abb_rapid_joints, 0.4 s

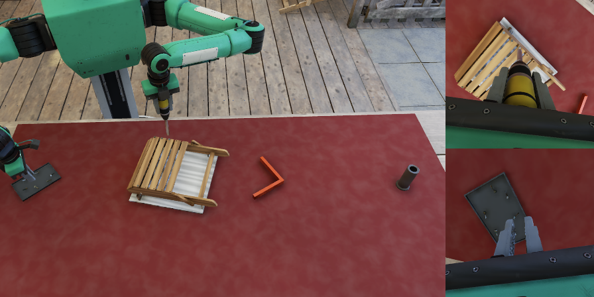R joints 112 75 -125 119 -85 72 -52, 461 -381 91, -3 13 -99, 100 4 -3, 15. L joints 92 35 -78 115 -82 101 -101, 490 107 244, -1 0 -100, 3 100 0, 34. Torso joints 560. Base. Camera 1401 -94 1136, -58 27 -77, 41 91 1
T_ROB_R: MoveAbsJ [111.5,75.1,-124.5,118.7,-85.2,71.7,-52.0], vmax, fine, tool0;
T_ROB_R: g_MoveTo 15.1;
T_ROB_L: MoveAbsJ [92.4,34.9,-78.0,114.6,-82.3,101.3,-101.0], vmax, fine, tool0;
T_ROB_L: g_MoveTo 34.0;
Set_torso [560.2];
Set_base [0.0,0.0,0.0];

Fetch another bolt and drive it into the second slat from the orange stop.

T_ROB_R: MoveAbsJ [108.8,80.2,-127.9,118.6,-96.4,71.4,-52.6], vmax, fine, tool0;
T_ROB_L: MoveAbsJ [92.6,35.0,-78.5,114.7,-82.4,100.8,-101.1], vmax, fine, tool0;
T_ROB_L: g_MoveTo 0.3;
Set_torso [563.1];
Set_base [-0.1,-0.1,0.0];
